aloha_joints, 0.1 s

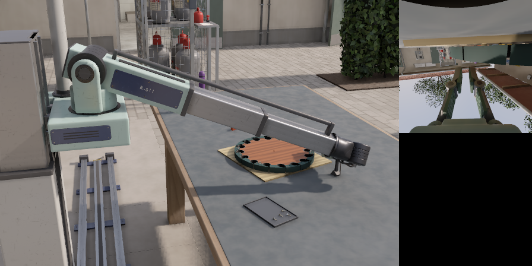R joints 11 70 232 232 68 -108 64, 850 47 62, -23 94 -23, -97 -24 0, 13. Torso joints 695. Base. Camera 83 -1375 728, 21 91 -37, 97 -22 -1
[0.193, 1.227, 0.232, 0.232, 1.187, -1.880, 1.114, 0.14, 0.695, 0.000, 0.000, 0.000]

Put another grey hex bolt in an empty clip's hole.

[0.228, 1.277, 0.211, 0.211, 1.062, -1.875, 1.068, 0.14, 0.695, 0.000, 0.000, 0.000]
